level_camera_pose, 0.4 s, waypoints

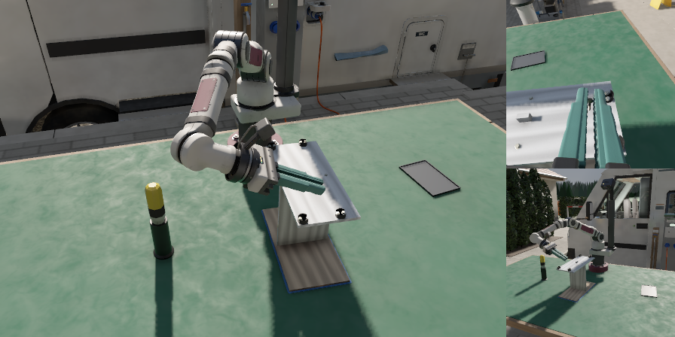R 117 491 633, 88 44 16, 9 18 -98, 6. Camera 745, 0 58 81, 100 0 0
R529623408588544516509518402006

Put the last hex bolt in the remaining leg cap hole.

R523628402598518496495504400000
